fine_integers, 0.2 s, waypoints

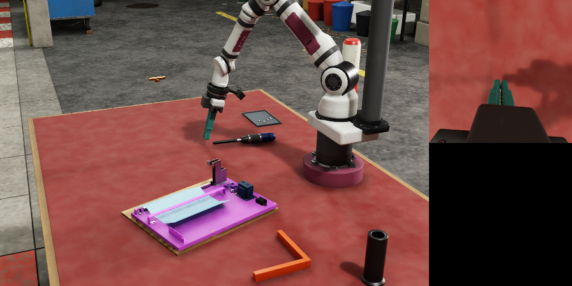R 266 -338 800, 21 -11 -97, -12 -99 8, 2. Camera 795 1218 1456, -31 -87 -38, -94 34 -2
26607,-33755,79956,30207,-1647,3366,188

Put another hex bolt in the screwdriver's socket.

26934,-32871,79086,30194,-1637,3503,0
